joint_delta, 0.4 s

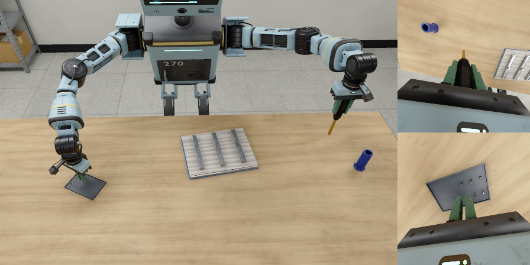R joints 121 40 -123 53 -68 67 39, 627 -436 805, 0 0 -100, -52 -86 0, 8. L joints 144 56 -106 47 96 -104 -9, 546 595 1080, 0 0 -100, 1 -100 0, 30. Torso joints 393. Base. Camera 1385 19 1871, -68 3 -73, 4 100 0

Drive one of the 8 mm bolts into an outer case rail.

R445461521394521502424501 L501500500501500499501471 B500500500
